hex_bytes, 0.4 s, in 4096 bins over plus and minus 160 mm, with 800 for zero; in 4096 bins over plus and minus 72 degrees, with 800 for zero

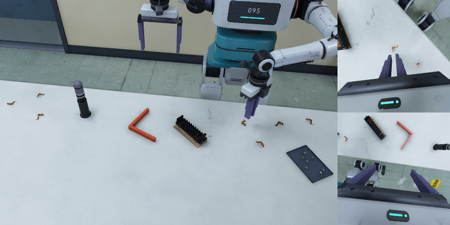R -32 673 1043, 0 100 0, -99 0 14, 128. L 329 887 890, 0 100 0, 76 0 65, 14. Base. Camera 961, 0 70 71, 100 0 0

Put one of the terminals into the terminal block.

8008008008008008000007E57F88AC7FD8007E8E35800800800
